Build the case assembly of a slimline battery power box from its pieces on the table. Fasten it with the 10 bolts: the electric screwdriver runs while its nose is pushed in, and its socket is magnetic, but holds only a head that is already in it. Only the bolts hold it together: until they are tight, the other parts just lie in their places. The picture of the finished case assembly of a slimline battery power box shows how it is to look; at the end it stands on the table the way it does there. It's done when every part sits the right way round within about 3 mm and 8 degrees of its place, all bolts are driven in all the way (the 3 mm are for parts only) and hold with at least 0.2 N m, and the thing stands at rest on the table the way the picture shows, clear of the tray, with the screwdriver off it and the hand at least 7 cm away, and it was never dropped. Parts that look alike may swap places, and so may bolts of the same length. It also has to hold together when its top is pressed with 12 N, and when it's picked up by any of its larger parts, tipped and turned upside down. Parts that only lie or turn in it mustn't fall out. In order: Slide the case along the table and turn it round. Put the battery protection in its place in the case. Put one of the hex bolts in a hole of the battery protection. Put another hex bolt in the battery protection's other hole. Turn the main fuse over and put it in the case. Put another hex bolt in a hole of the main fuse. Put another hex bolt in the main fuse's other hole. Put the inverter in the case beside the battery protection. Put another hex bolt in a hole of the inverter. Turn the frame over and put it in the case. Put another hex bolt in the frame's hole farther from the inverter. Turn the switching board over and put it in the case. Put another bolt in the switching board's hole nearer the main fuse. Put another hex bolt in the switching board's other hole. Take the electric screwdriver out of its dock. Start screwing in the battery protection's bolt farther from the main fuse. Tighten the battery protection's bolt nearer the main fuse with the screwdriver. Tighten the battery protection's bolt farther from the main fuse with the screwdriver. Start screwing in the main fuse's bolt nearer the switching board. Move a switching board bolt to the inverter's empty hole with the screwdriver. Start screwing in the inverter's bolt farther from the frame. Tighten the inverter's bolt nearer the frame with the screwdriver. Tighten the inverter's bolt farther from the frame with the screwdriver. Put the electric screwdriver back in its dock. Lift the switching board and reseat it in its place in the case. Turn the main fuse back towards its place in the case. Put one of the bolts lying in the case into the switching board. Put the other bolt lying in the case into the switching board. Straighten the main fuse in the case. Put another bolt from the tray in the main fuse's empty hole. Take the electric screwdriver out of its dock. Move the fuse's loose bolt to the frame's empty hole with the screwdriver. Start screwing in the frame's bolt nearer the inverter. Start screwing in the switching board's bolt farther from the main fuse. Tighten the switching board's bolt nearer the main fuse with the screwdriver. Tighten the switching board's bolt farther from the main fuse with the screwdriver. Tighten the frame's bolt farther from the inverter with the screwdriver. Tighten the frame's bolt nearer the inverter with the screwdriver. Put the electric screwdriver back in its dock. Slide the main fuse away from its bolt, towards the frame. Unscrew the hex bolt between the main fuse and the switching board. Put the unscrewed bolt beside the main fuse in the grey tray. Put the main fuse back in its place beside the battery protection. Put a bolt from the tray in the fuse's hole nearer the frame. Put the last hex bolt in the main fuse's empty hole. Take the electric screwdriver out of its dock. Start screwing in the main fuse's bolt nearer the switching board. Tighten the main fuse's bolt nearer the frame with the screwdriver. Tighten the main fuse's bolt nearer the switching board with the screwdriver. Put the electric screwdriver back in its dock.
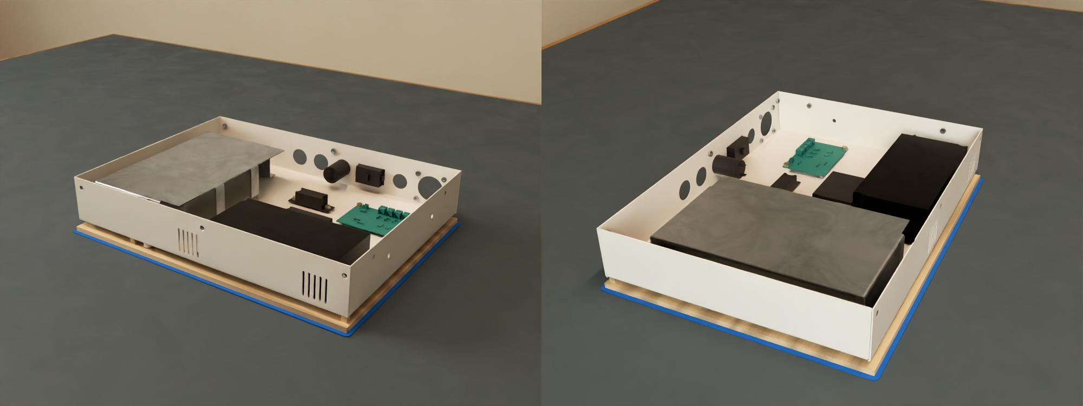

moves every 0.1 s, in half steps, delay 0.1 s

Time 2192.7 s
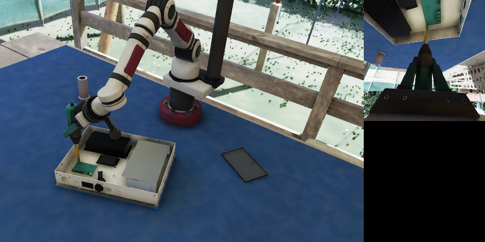C536 R433660448443575534449501414034

hold
hold
hold
hold
hold
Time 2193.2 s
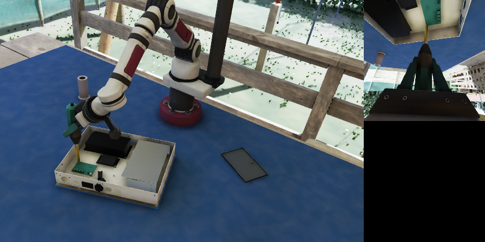C536 R433660448443575534449501414034

hold
hold
hold
hold
hold
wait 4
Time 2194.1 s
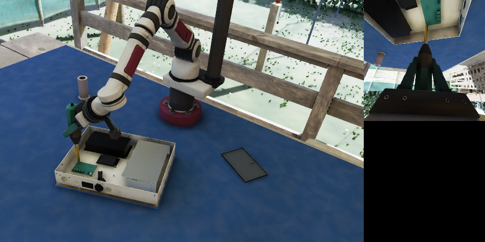C536 R433660448443575534449501414034

hold
hold
hold
hold
hold
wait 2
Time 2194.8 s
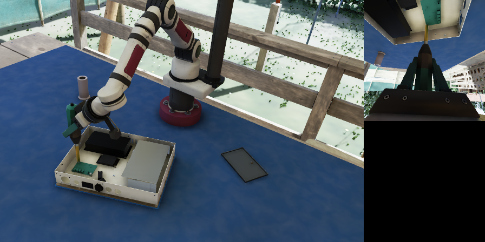C536 R433660448443575534449501414034

hold
hold
hold
hold
hold
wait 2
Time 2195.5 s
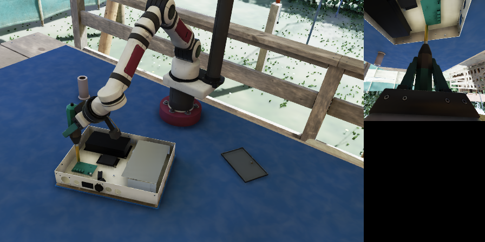C536 R433660448443575534449501414034

hold
hold
hold
hold
hold
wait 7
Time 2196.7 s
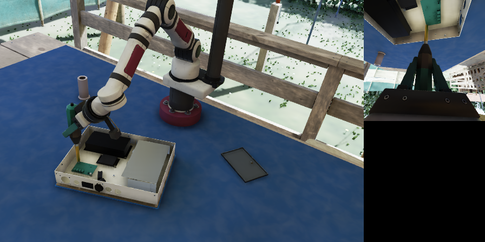C536 R433660448443575534449501414034

hold
hold
hold
hold
hold
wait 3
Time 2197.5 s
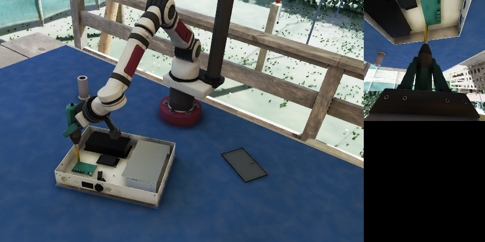C536 R433660448443575534449501414034

hold
hold
hold
hold
hold
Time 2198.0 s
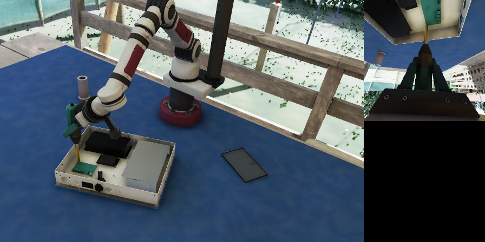C536 R433660448443575534449501414034

hold
hold
hold
hold
hold
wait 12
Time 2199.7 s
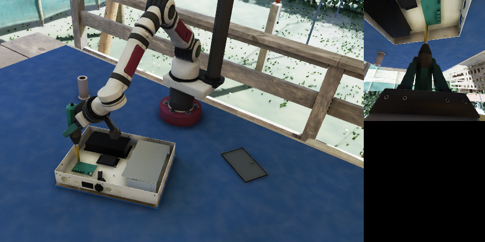C536 R433660448443575534449501414034

hold
hold
hold
hold
hold
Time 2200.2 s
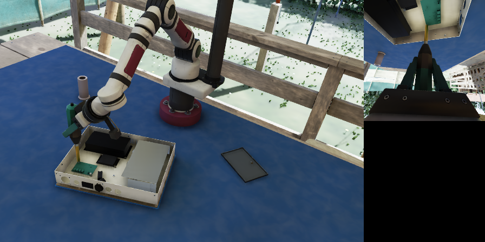C536 R433660448443575534449501414034

hold
hold
hold
hold
hold
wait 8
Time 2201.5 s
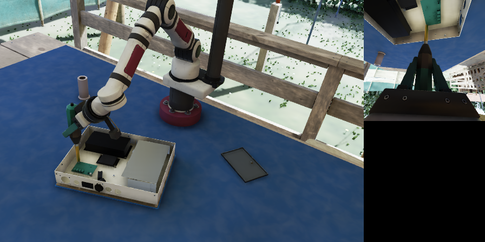C536 R433660448443575534449501414034

hold
hold
hold
hold
hold
hold
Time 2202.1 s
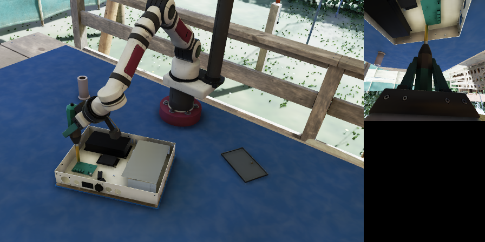C536 R433660448443575534449501414034

hold
hold
hold
hold
hold
hold
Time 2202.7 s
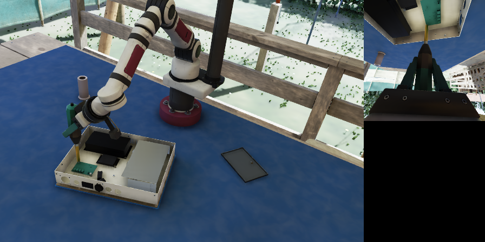C536 R433660448443575534449501414034

hold
hold
hold
hold
hold
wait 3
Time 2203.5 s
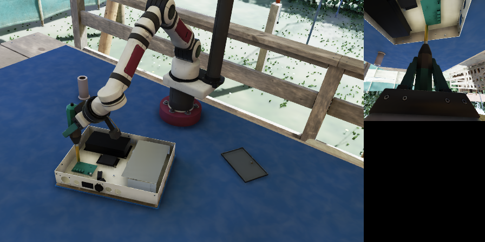C536 R433660448443575534449501414034

R499500502
R499498502
R499496502
R500492500
R500490500
R501490498
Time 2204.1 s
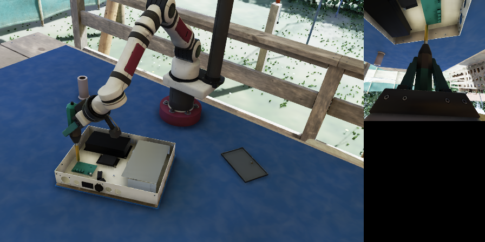C536 R433660448443575534449500414034

hold
hold
hold
R500498500
hold
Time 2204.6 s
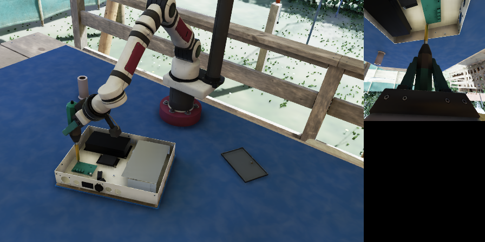C536 R433659448443575534449500414034

hold
hold
hold
R500496500
R500486500
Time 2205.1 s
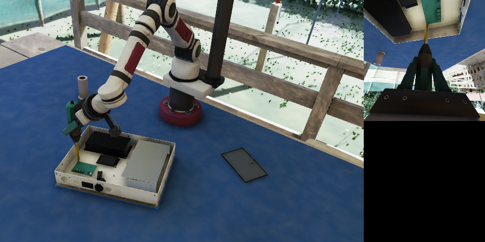C536 R433659448443575534449500414034

R501478498
R501476498500502500500
R500480500
R500488500
hold
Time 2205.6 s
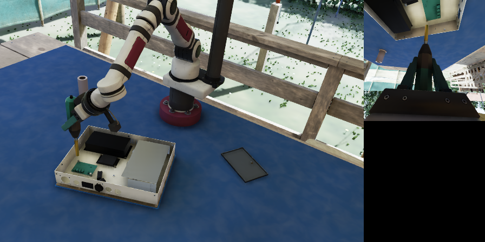C536 R433654448443575534448500414034

hold
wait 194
R503500502497500500500
R505502506495500504500
R506502509492500504500
R505502511492502504500
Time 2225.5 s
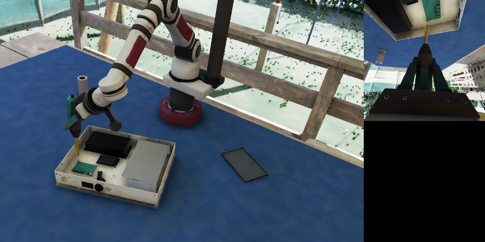C536 R433654449442575533448498414034

R506504512492502504500
R507506510491500506500
R507504510489500505500
R506504512489502505500
R506504512490502503500
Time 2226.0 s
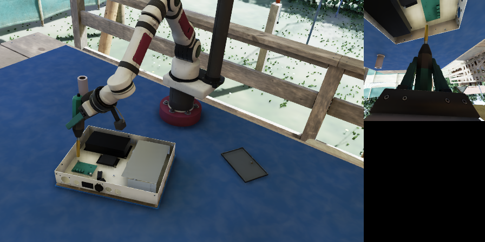C536 R435656452439575526449488415034

R507506510492500504500
R505512504
R501516498
R500510497
hold
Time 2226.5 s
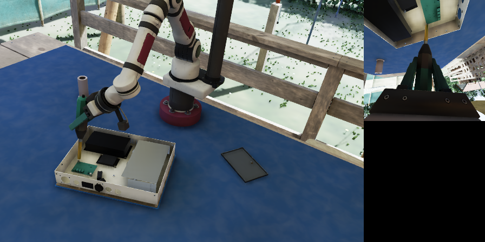C536 R436659453437574522449481416034

R500500500
hold
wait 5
R501500498
R501506498
R498510499
